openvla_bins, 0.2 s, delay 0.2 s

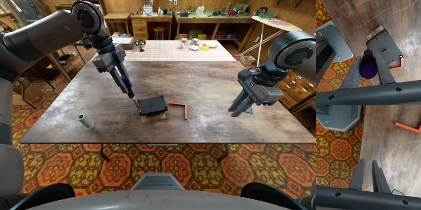R 332 30 460, -1 65 76, 0 -76 65, 19. L -142 -81 490, 23 67 70, 26 -74 62, 34. Base. Head 0 50. Camera 1381, 0 -64 -77

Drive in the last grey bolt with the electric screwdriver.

128 128 128 128 128 128 38 128 129 130 128 128 128 3 128 128 128 128 128
